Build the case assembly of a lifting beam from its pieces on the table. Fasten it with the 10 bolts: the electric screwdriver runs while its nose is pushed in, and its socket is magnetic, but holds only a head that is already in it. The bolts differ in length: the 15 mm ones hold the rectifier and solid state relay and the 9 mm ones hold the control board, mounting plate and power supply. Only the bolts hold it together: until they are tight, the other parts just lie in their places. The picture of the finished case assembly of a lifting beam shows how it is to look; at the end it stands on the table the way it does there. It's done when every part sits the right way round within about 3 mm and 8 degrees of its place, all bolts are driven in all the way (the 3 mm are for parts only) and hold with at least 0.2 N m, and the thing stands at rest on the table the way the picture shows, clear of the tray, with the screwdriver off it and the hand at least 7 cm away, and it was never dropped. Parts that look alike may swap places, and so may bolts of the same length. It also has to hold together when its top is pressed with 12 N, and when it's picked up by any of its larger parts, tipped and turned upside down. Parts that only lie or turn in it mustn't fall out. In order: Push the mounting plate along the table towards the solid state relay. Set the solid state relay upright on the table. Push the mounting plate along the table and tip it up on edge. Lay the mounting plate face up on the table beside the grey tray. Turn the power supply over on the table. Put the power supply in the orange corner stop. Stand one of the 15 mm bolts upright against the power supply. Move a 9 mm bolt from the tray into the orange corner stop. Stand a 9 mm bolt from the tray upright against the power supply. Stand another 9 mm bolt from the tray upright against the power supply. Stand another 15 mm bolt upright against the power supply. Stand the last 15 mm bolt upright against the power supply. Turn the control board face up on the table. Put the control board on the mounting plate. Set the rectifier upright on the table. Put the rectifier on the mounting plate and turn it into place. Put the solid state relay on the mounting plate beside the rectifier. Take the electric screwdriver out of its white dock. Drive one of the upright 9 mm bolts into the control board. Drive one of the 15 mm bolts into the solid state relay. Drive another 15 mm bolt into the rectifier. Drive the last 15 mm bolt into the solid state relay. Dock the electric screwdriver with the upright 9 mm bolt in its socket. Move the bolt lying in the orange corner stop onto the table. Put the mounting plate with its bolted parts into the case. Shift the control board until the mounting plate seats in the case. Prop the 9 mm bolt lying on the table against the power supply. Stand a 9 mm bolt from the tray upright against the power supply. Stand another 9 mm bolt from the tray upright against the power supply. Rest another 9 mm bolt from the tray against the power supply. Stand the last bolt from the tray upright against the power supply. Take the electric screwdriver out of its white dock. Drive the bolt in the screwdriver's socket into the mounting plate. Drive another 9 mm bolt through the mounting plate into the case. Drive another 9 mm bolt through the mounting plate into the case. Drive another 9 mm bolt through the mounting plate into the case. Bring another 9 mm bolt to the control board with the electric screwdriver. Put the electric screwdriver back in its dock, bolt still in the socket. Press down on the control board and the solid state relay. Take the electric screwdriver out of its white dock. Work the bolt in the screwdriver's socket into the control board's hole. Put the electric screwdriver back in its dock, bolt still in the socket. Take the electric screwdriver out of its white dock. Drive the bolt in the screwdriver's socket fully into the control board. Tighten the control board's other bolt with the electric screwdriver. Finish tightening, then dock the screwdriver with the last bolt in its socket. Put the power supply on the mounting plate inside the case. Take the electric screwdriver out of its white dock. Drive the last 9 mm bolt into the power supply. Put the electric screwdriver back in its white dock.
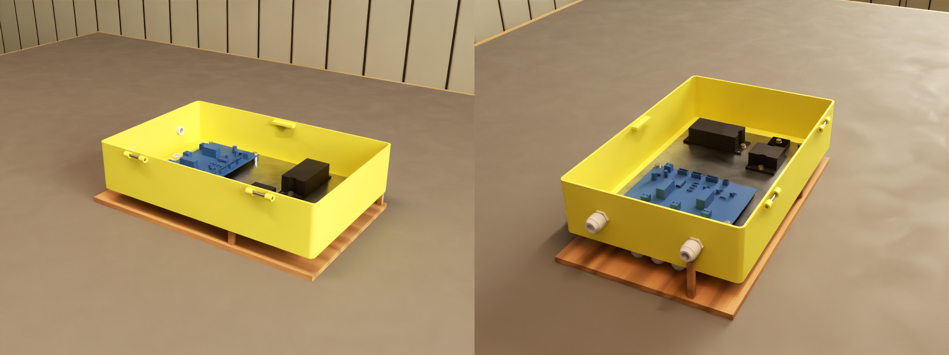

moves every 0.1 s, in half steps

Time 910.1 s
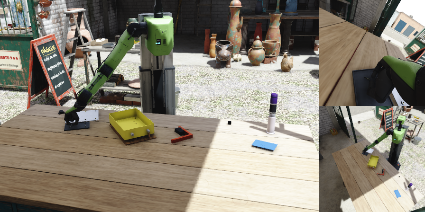C521 R362702703495599490412500547003t517534606i518561608m506543574r490540566e409637765

R494508492
R494506492496498497500
R492506493
R493506494497498499500
